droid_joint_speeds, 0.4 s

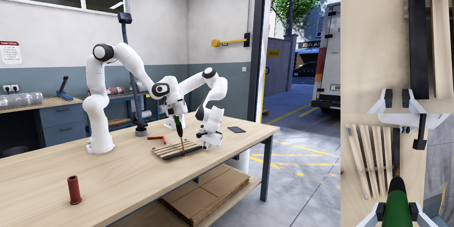R joints 47 4 -4 135 -24 32 -20, 466 -5 979, 29 -4 -96, 95 -12 29, 37. L joints -42 62 56 120 -54 31 -52, 577 136 786, -6 -39 -92, -99 14 0, 15. Camera 1359 -819 1316, -74 63 -23, 65 76 -3

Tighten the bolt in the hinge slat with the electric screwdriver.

[0.11, -0.10, 0.03, 0.23, -0.97, -0.11, 0.99, 1.00, 0.00, 0.00, 0.00, 0.00, 0.00, 0.00, 0.00, 0.81]
